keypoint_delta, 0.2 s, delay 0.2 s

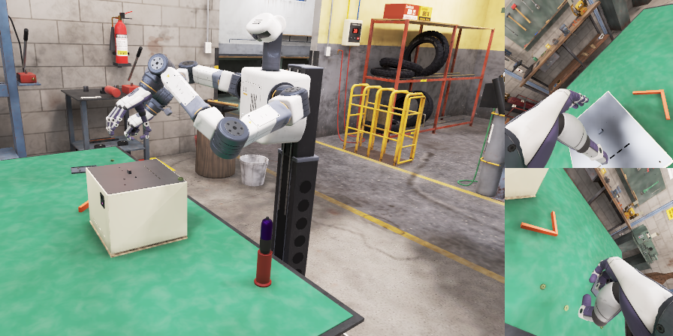R -472 477 1681, -17 97 17, -80 -3 -60, 14, tips 17 27 106, 17 67 108, 7 44 74, -10 40 66, -21 39 59. L -374 323 1261, 0 100 0, 90 0 45, 96, tips 15 12 123, 21 -106 124, 4 -106 125, -13 -107 122, -28 -104 102. Base. Camera 655, 2 32 95, 100 -5 0

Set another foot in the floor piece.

R503591484507501500502501508t500500500i500499500m500500499r500500500l500500499 L500500500 B500500500
